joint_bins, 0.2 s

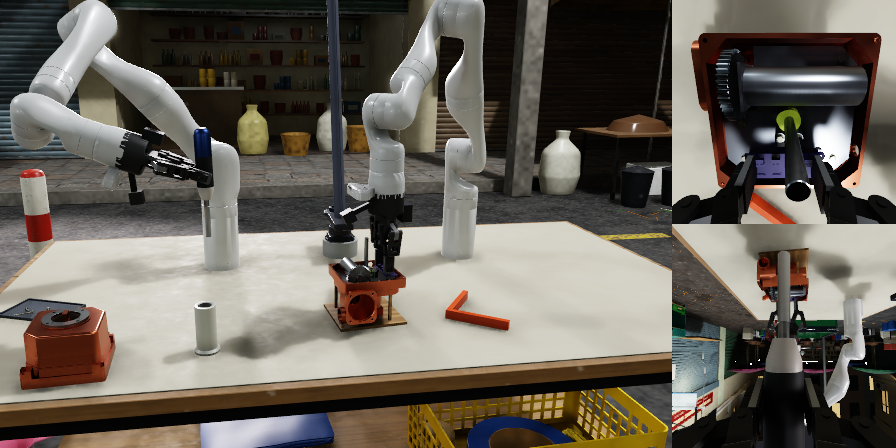R joints -63 43 -39 94 -35 88 -53, 439 -350 316, 1 94 -33, -100 1 0, 32. L joints 29 36 -15 94 11 51 34, 432 25 123, 0 0 -100, -99 -11 0, 48. Camera 1592 -265 513, -96 15 -25, 16 99 0

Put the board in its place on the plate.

128 128 128 128 128 128 128 0 129 127 128 131 130 124 128 114
